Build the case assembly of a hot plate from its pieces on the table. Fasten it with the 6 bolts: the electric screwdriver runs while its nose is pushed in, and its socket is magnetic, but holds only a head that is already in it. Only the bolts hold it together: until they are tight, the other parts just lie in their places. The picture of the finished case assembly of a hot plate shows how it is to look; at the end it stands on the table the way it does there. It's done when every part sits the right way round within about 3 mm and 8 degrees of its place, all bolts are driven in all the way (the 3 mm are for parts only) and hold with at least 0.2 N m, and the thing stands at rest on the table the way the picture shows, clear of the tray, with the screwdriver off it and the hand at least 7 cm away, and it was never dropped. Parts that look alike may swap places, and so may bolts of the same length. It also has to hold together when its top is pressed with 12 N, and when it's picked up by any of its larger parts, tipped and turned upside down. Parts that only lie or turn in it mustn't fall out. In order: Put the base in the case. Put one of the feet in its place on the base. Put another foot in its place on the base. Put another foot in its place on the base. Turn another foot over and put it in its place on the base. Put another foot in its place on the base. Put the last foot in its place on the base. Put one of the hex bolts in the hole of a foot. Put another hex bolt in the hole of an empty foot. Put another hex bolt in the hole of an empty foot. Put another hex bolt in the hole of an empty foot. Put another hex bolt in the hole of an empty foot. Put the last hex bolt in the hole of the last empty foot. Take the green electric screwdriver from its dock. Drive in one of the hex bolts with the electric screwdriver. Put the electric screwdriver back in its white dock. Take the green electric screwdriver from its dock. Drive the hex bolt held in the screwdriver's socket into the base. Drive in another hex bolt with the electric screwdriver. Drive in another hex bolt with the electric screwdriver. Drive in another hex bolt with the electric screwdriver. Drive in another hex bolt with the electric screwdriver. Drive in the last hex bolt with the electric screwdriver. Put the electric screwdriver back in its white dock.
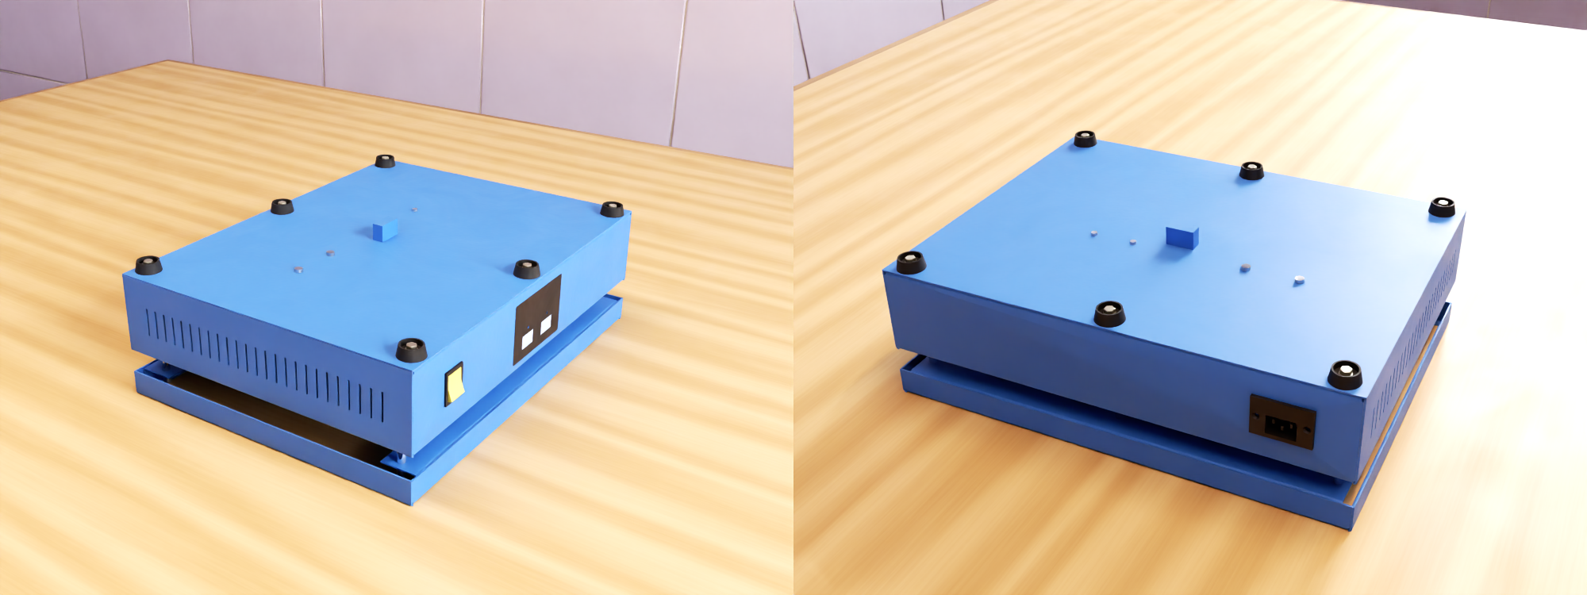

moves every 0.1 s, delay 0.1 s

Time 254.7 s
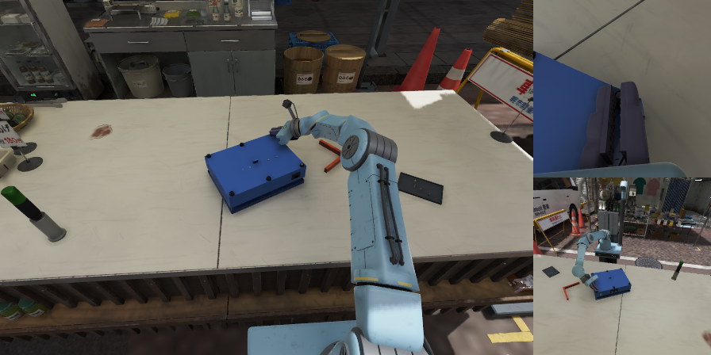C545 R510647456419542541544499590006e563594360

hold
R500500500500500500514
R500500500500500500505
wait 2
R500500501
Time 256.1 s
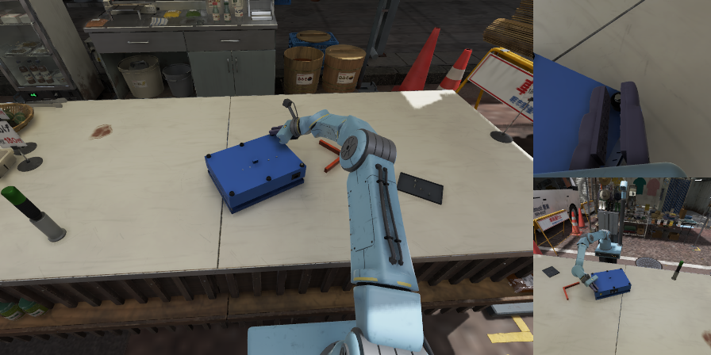C545 R510646456419542541544499590011e562595360

hold
hold
hold
hold
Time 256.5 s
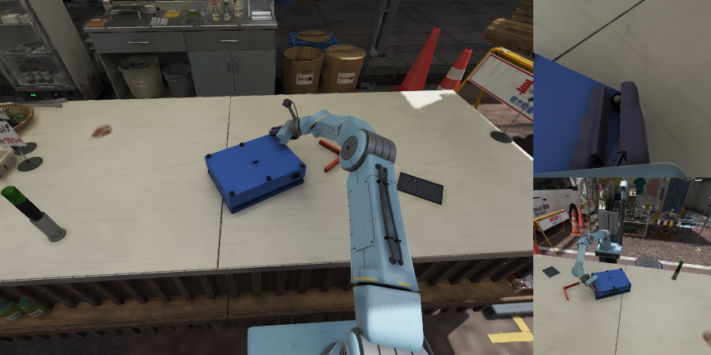C545 R510646456419542541544499590011e562595360

hold
hold
hold
R500499500500500500515
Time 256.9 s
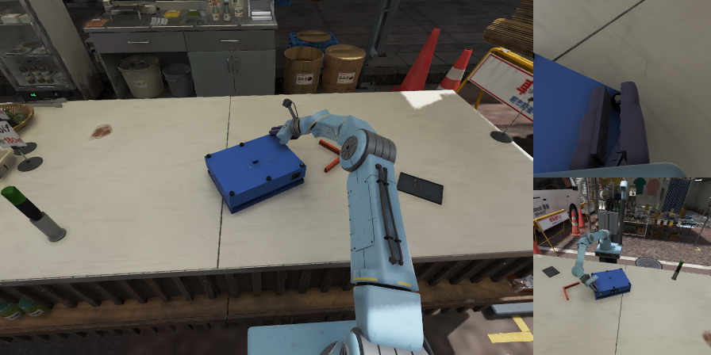C545 R510646456419542541544499590011e562595360

R501497500
R504495500
R512494497499500498500
R523496493498499496500
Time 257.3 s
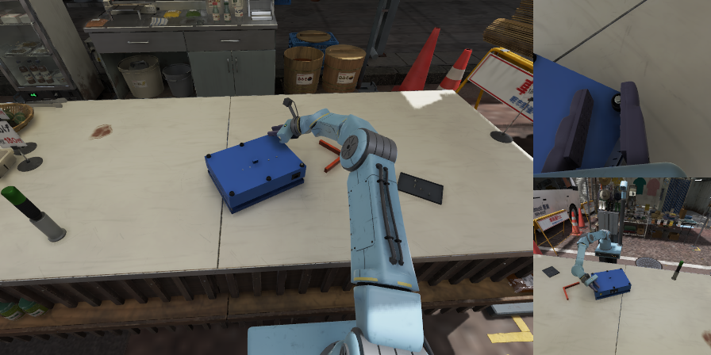C545 R511645456419542540544499590026e563593360

R535501489497499494500
R543505487496499492500
R546506486495499491500
R546506486495498491500
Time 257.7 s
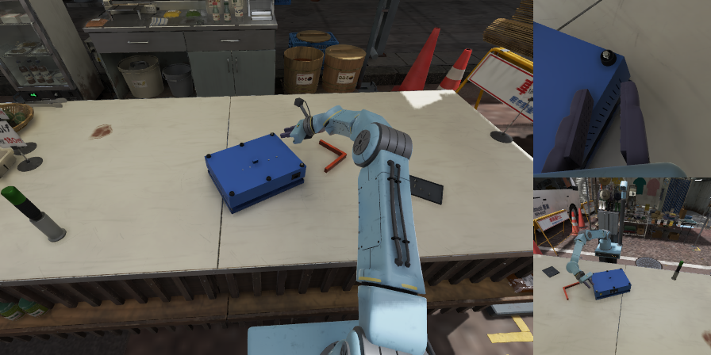C545 R527645451423552537543499590026e570586356

R548506485495498490500
R549505485496499490500
R549507485496499491500
R547508486495499491500
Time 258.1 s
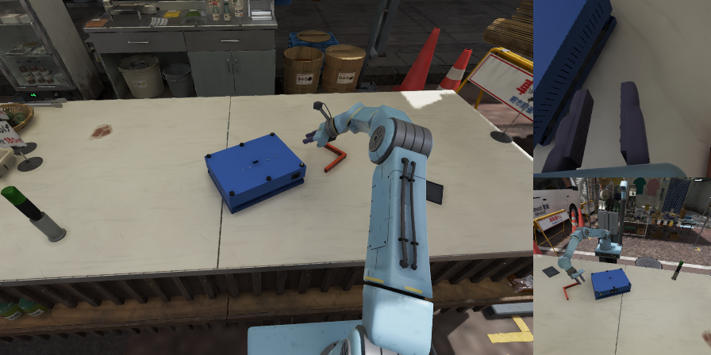C545 R548648445431565532541499591026e577582353

R547506487495499490500
R547503486496498490500
R550504485496498491500
R550505485496499491500
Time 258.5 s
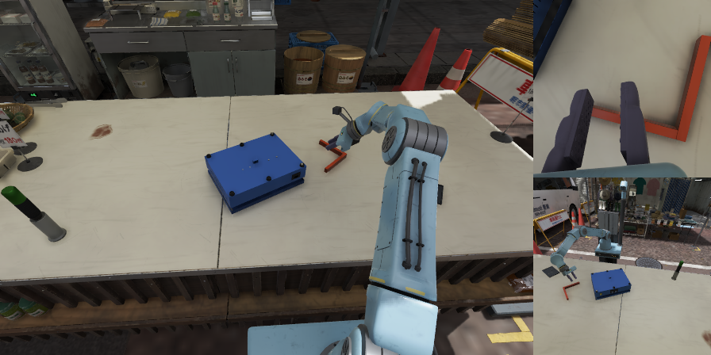C545 R569650438440576526539500592026e582582351

R548507485496499490500
R548508485496499490500
R549508486496499491500
R548508486496499491500
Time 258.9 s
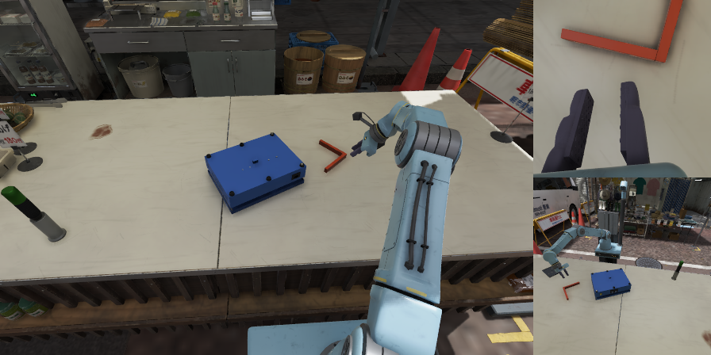C545 R591653432451585520538500592026e588584349

R546507485496499491500
R546506484496499490500
R548507484496499490500
R547506484496499490500
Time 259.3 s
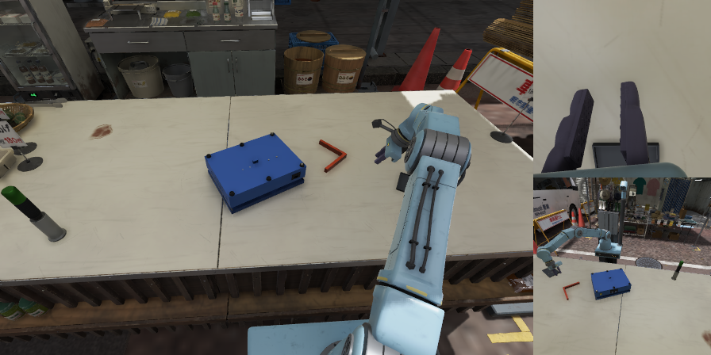C545 R611656425463592514536500593026e594588348

R548507484496499490500
R547508484496499491500
R546510486496499491500
R540511489497499492500
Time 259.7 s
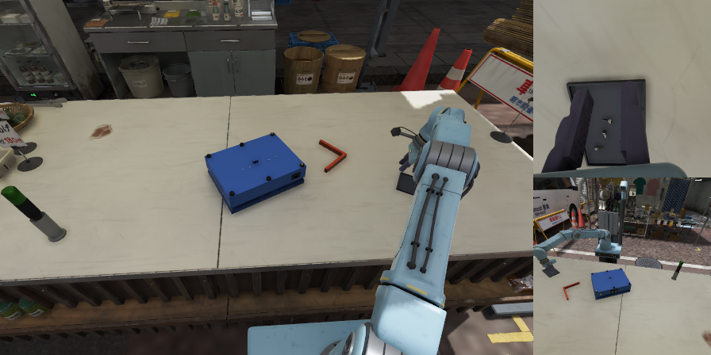C545 R632659418476597508535501594026e601596347

R529514493498499494500
R519515495499499496500
R508512498
R502507500
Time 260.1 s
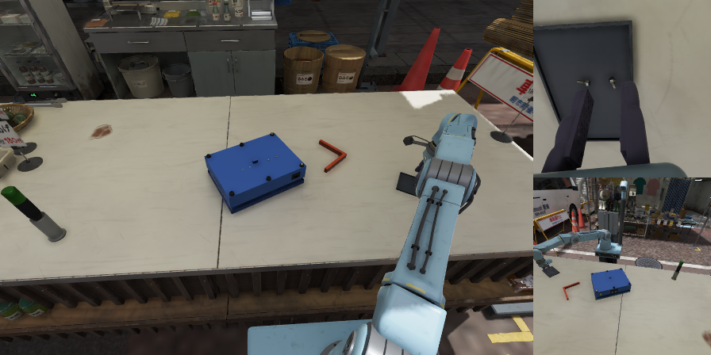C545 R643665415484599505534501594026e605605346

R500503501
hold
hold
hold
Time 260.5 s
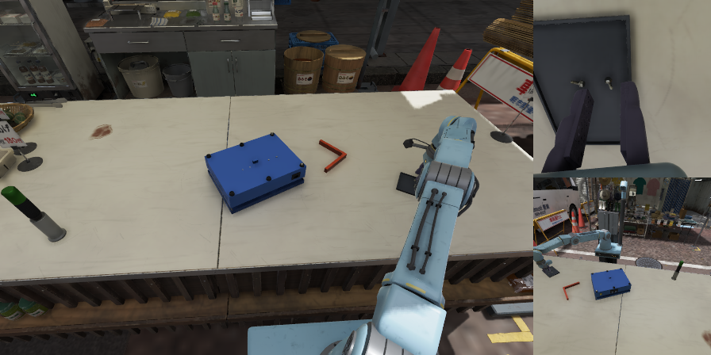C545 R643666415484599505534500594026e605606346

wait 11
R500501500499500498486
R499502499498500495500
R498502499497500492500
R498502498497500490500
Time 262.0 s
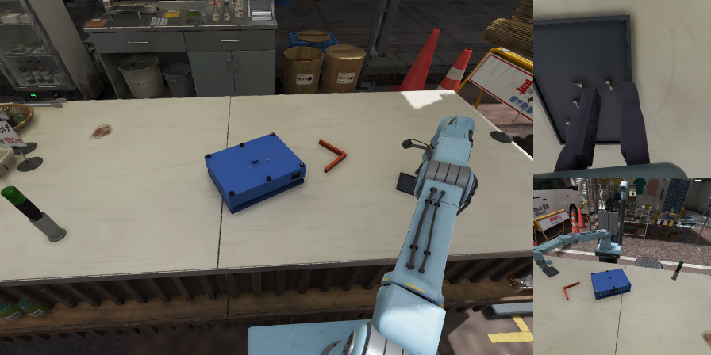C545 R643666415489599503534501594012e602602347

R497504499497500490500
R498503498496500490500
R498504499496499490500
R497504499497499490500
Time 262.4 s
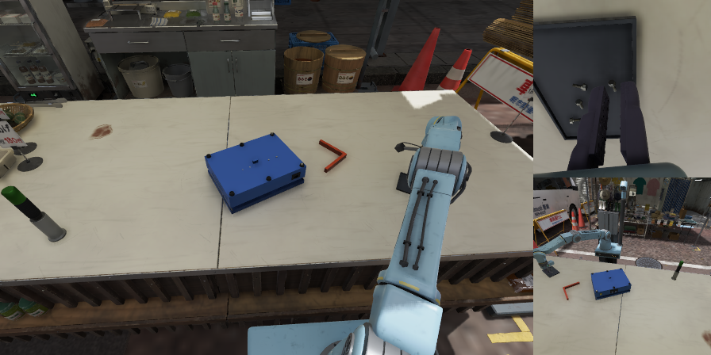C545 R642668414504600498533501594012e595596350

R497504498497500490500
R498503499497500492500
R499504499498500496500
R500505499
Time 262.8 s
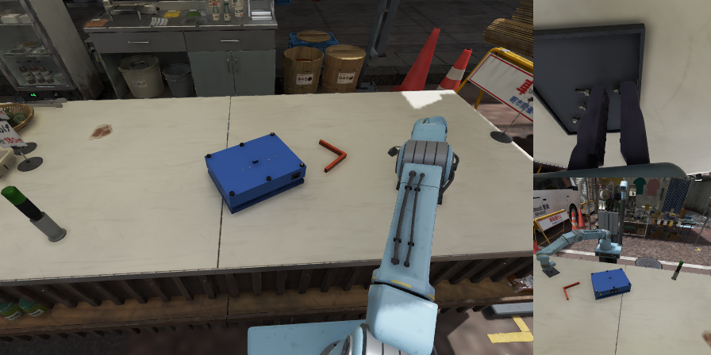C545 R641669414516598494533500595012e590594352

R499505500
R499505500
R500504500
R500500500
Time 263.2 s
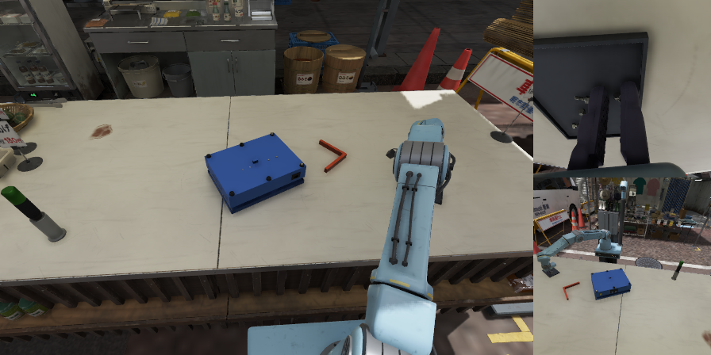C545 R641671413517598494533500595012e590595352

hold
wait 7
R500500500500500500488
hold
hold
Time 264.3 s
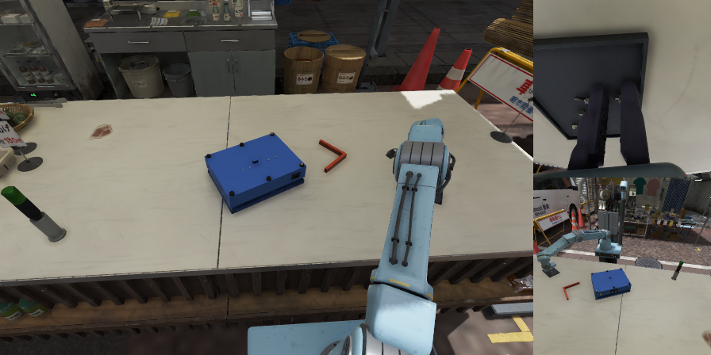C545 R641671413517598494533500594008e590595352

hold
hold
hold
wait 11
R500498500
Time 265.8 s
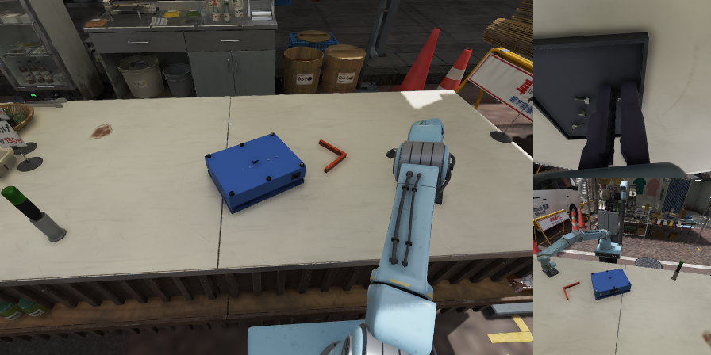C545 R641671413517598494533500594006e590595352

R499495500
R494490499500499502500
R486484497501497505500
R474479495502495508500
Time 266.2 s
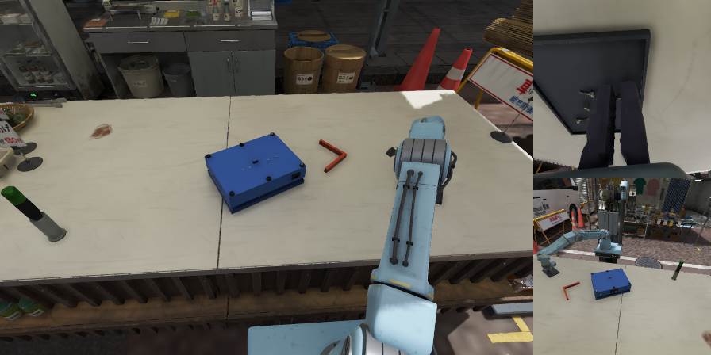C545 R638667413513599495531501595006e589590351

R463477492503493510500
R456476492503491512500
R453474491503490513500
R454475491502490514500
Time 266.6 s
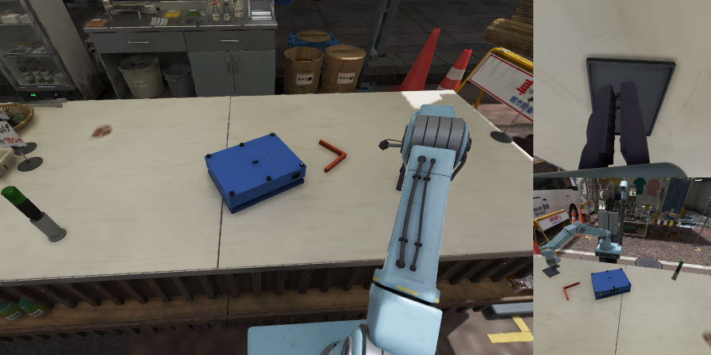C545 R620657409497600500519500598006e584572346

R453475490501491515500
R454477489501491514500
R453478490501490514500
R452480491500490515500
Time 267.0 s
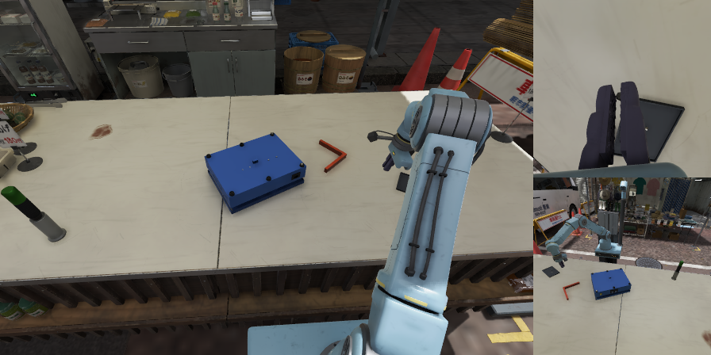C545 R600646405476597500504501600006e582560339

R452483491500490515500
R452489490499490515500
R450494490498490516500
R448498491498490516500
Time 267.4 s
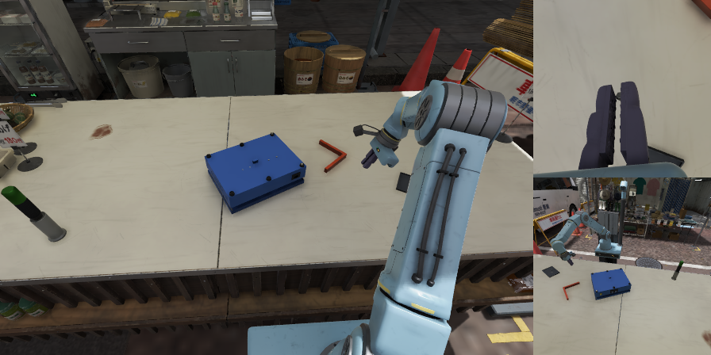C545 R578641401455589494489501599006e580556336

R449499491498489515500
R448499490497489515500e500506505
R446500489496489516500
R448499489495490515500
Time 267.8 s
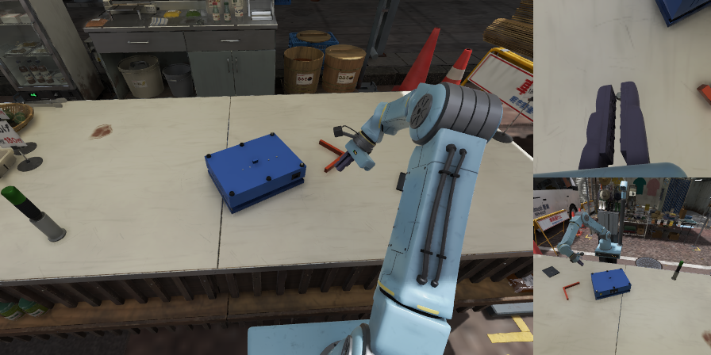C545 R555641396438577482473501596006e579557338

R448499490495490515500
R447500490495489515500
R449500490494489514500
R449499491493489514500
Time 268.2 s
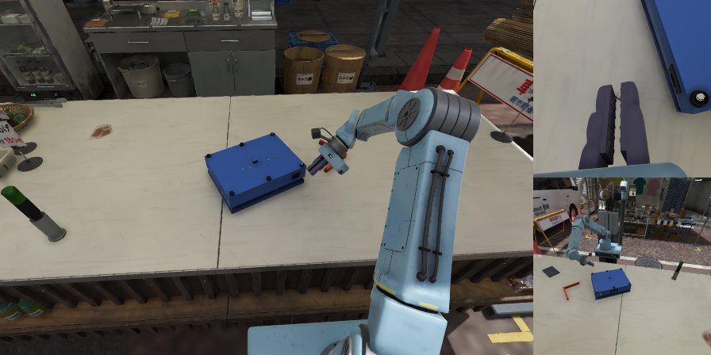C545 R532641392428560466458501591006e575563343

R450498491493490514500
R455500492494492512500
R462502495495493509500
R473505498497496505500
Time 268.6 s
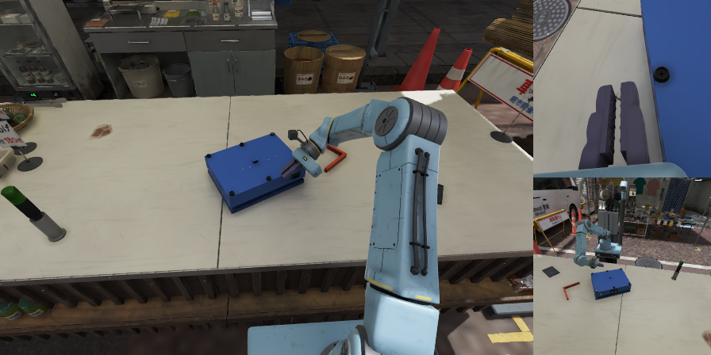C545 R513641389424543451446501584006e569571350

R484507500499498502500
R493505500
hold
R500500500
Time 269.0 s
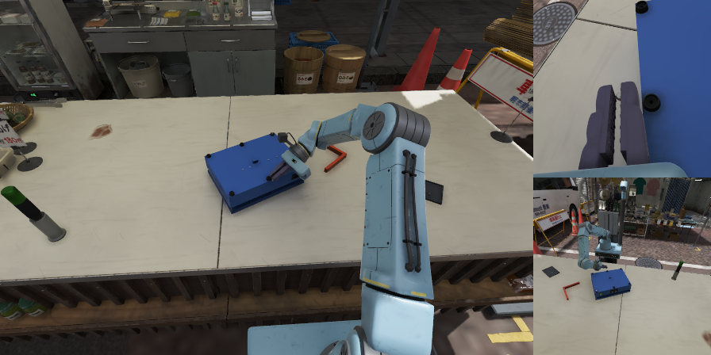C545 R508643389424541449444501583006e567574352

hold
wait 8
R499500502
R497500505
R496502508
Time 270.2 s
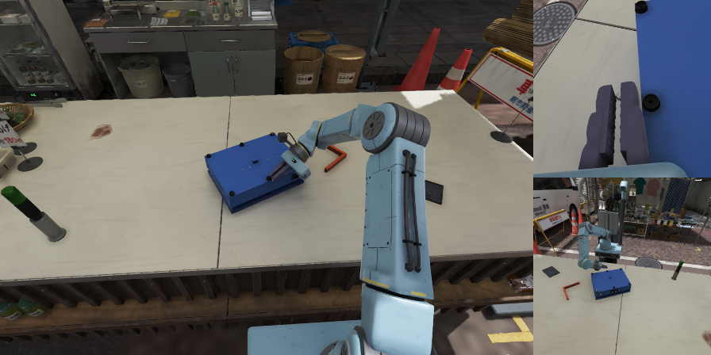C545 R508643390424541449445501583006e567574352

R494503510
R494504509
R495504507
R497503505
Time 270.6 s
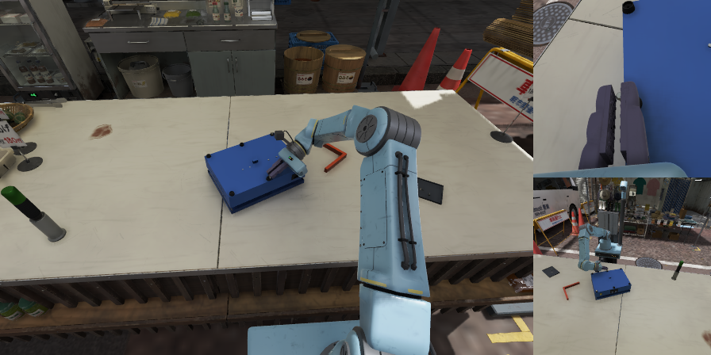C545 R506644393424541449444501583006e564578354

R498503502
hold
hold
hold
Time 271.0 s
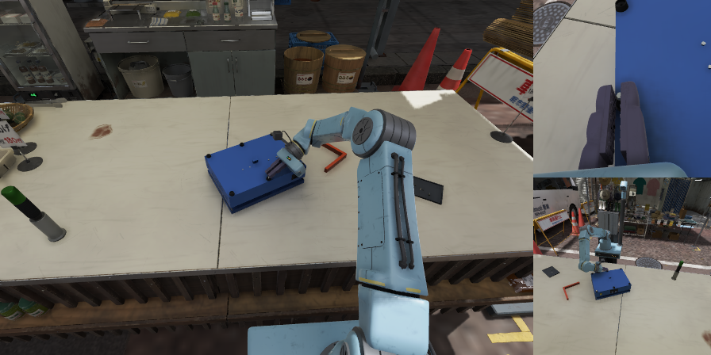C545 R505645394424541449445501583006e564579355

hold
hold
hold
hold
hold
hold
hold
hold
R500500501
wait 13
R500502500
R500504500
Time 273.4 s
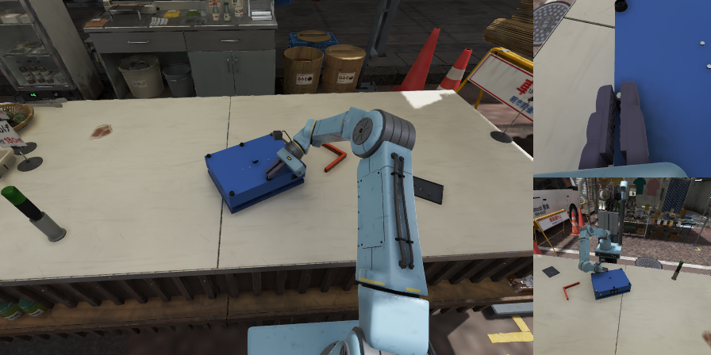C545 R505645394424541449445501583006e564579355

R500504500e503506500
R500502500
hold
hold
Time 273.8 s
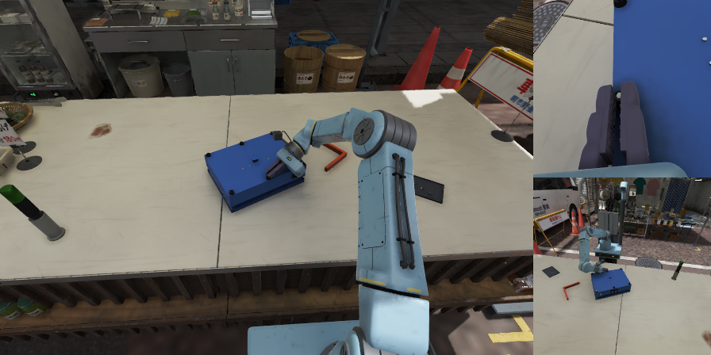C545 R505645394424541449444500583006e565579355

hold
hold
hold
hold
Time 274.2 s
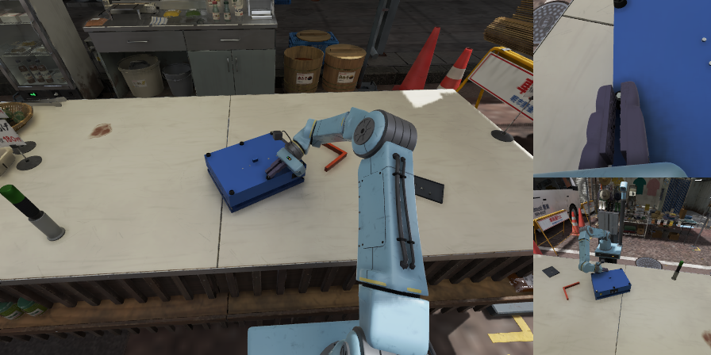C545 R505645394424541449445501583006e565579355

hold
R500500500500500500514
R500500500500500500505
hold
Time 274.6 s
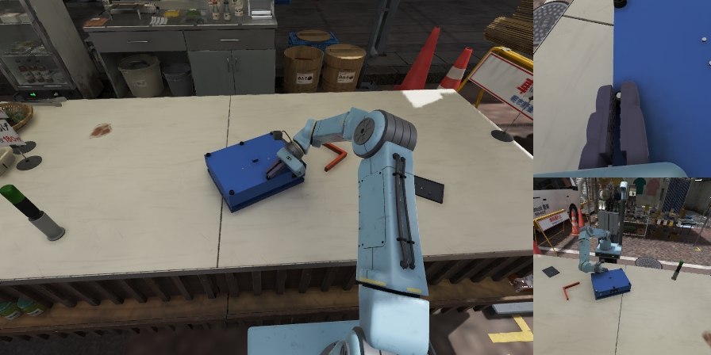C545 R505645394424541449445501583018e565579355

hold
hold
hold
R500500501
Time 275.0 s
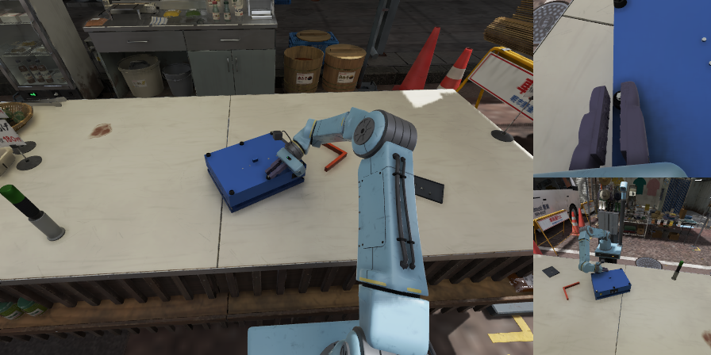C545 R505645394424541449445501583011e565579355

R500499502
R499498502
hold
hold
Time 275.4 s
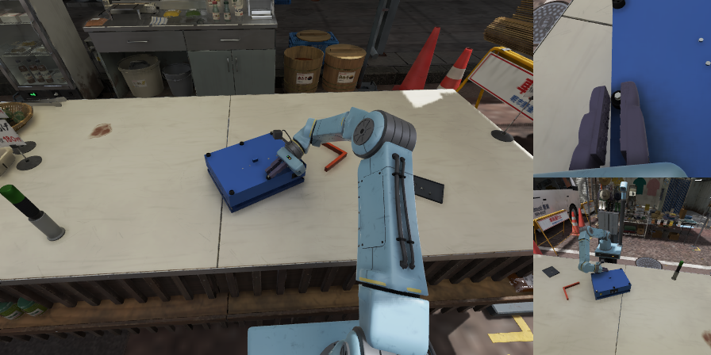C545 R505644395424541449445501583011e564580355

hold
hold
hold
hold
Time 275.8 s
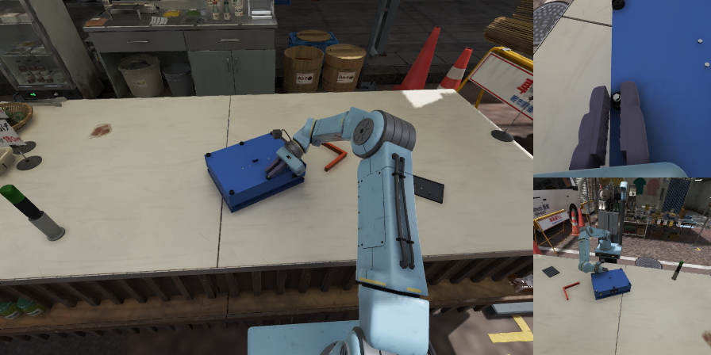C545 R505644395424541449445501583011e564580355

hold
hold
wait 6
R500499500500500500515
R501496500500501500500
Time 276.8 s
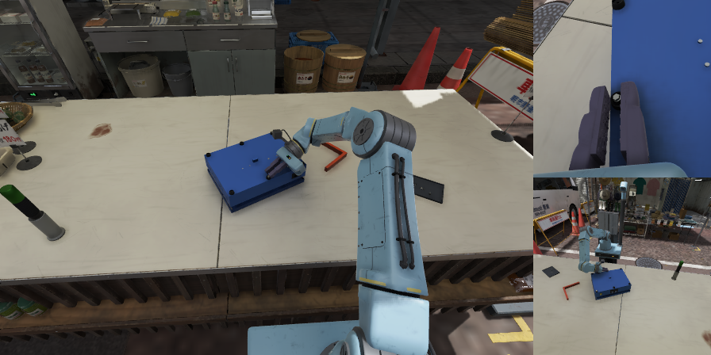C545 R505644395424541449445501583014e564580355

R504493501500503499500
R514490502501508498500
R526487503502515497500
R538484502503522494500
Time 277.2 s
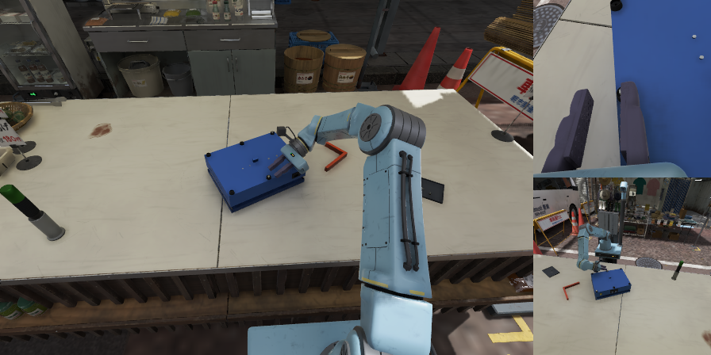C545 R511640396420544460455501590026e569572351

R546484503502527492500
R550486504502529492500
R552488506501529492500
R552488505500530491500
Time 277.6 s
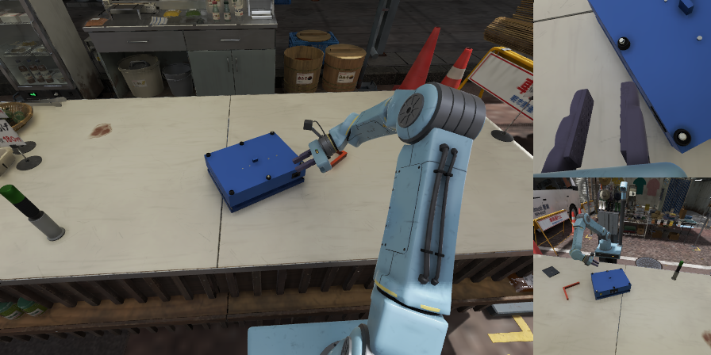C545 R532634398416555497496501600026e577554336

R551489505499530491500
R552492504498530491500
R552497503497530492500
R554500502496531492500
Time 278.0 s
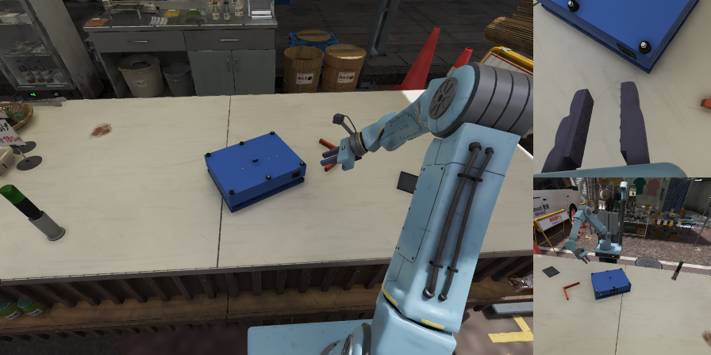C545 R554630399431565531541501591026e577543324

R554500502496530492500
R554500503495530492500
R553500503493531493500
R552500503493531494500
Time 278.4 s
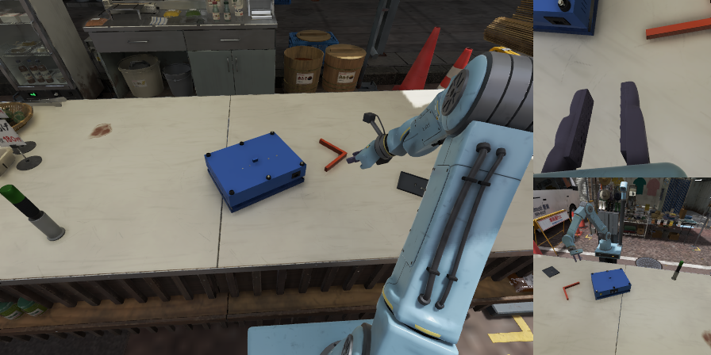C545 R578630400458575551577500563026e574538319

R551501503493531495500
R550504503492530496500
R550509504492529497500
R547517504492527498500
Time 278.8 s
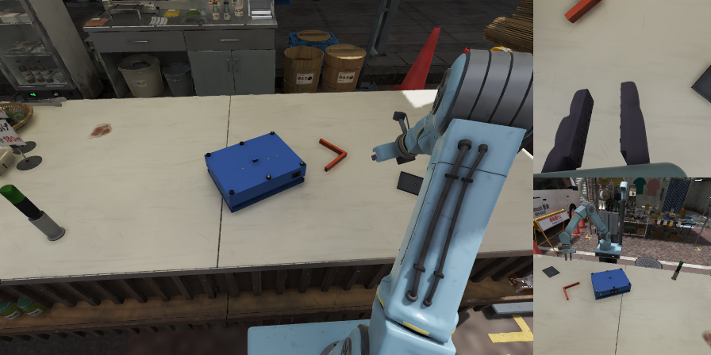C545 R601632401487583555597500522026e571538322

R543524504492526499500
R542529505492526499500
R542531504492525500500
R543532503493525501500
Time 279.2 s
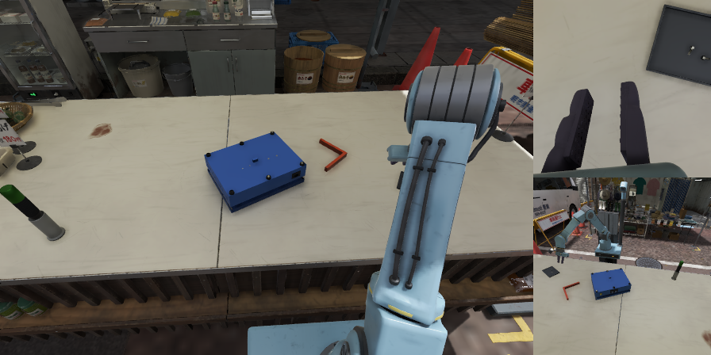C545 R620643402508589545599500483026e569549334

R542532504493524501500
R539531504493523502500
R534532503494521503500
R525530501496516502500
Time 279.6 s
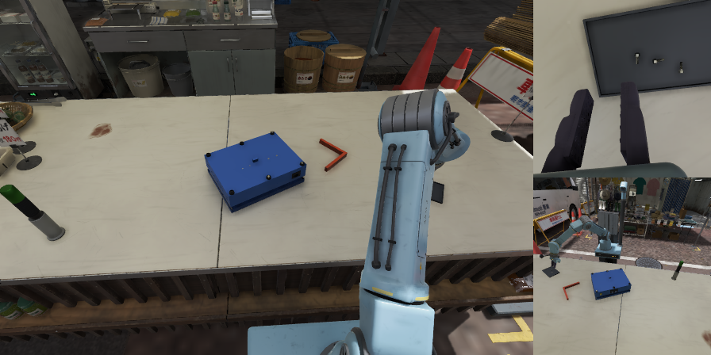C545 R637656403518593532587500450026e570567347

R516526500497511501500
R507517501
R502510501
R500505500
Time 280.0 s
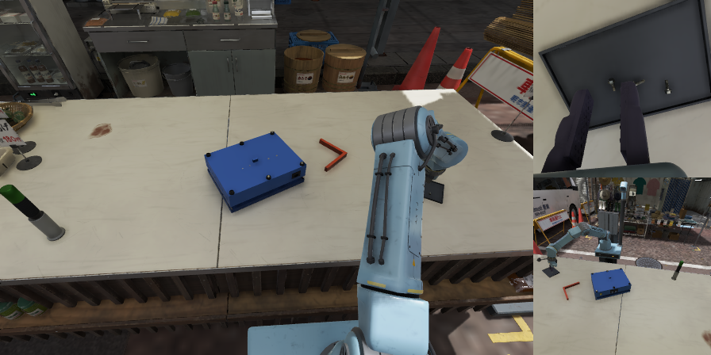C545 R642664404520594527581499442026e572575352

hold
hold
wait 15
R500500500499500501486
R500501501495501504500
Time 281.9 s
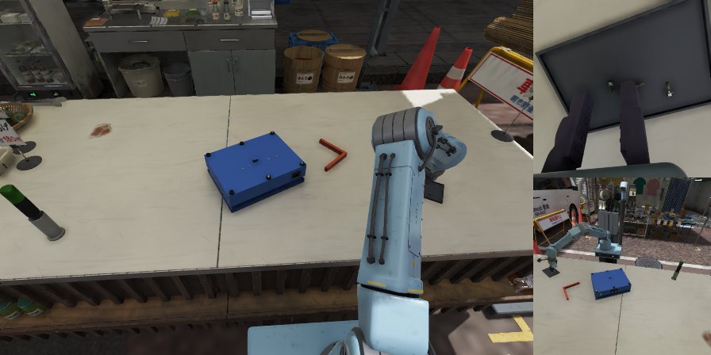C545 R642664404520594527582499442026e572576352

R500503503490501507500
R500505503487501509500
R500504502487501509500
R500503502488501509500
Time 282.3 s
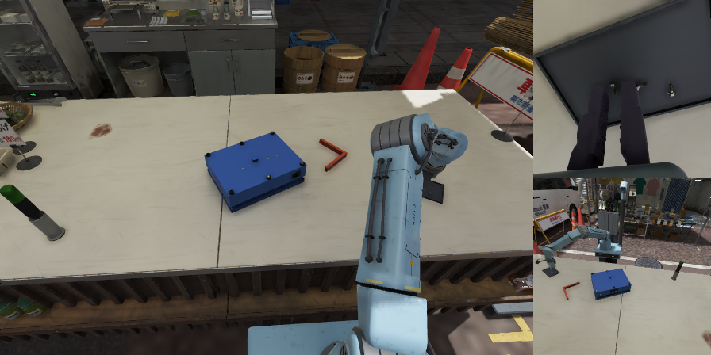C545 R642666404510599513581499441012e576585354

R500503503489501509500
R500504502489501509500
R499504502489501508500
R499504502489501508500
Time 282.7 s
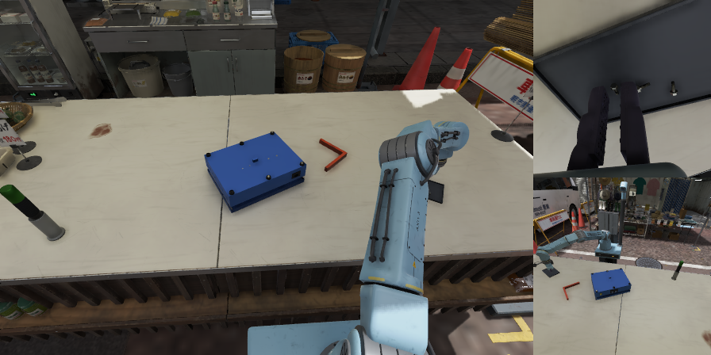C545 R642667405498600495580499440012e586597354

R499504502491501507500
R500505500
R499504500
R499503500
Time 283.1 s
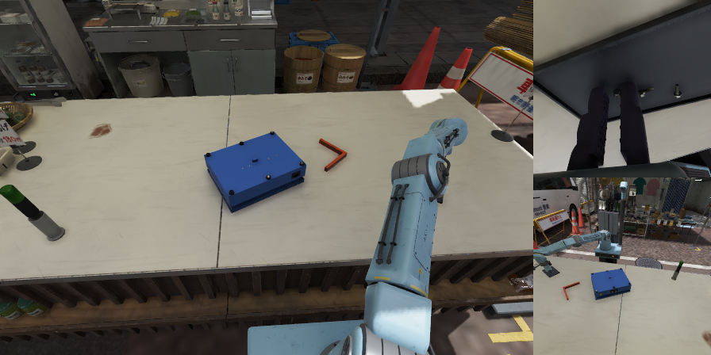C545 R641669406490598485579499439012e594606353

R500504500
R500504500
R500504500
R500500500
